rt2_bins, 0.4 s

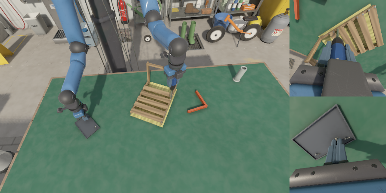R 434 -433 34, -1 1 -100, -99 16 1, 2. L 634 68 221, -2 1 -100, -13 -99 -1, 34. Base. Camera 994 -290 802, -52 26 -81, 53 85 -6

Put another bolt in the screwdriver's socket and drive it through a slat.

0 129 129 134 129 127 126 243 128 128 126 128 128 128 192 128 128 128
